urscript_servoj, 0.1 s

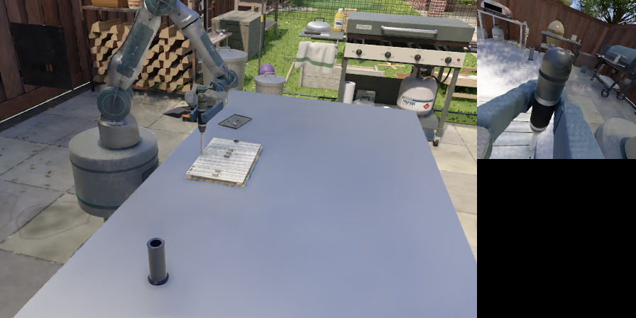R joints -23 21 127 -54 93 -27, 374 -68 176, -16 -95 -26, -99 17 0, 26. Torso joints 6. Base. Camera 831 -1269 668, -21 87 -45, 97 26 4
servoj([-0.4100, 0.3674, 2.2089, -0.9441, 1.6309, -0.4643])
rq_move(180)
set_torso([0.006])
set_base([0.000, 0.000, 0.0000])

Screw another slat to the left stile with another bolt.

servoj([-0.4115, 0.3757, 2.2101, -0.9419, 1.6249, -0.4551])
rq_move(255)
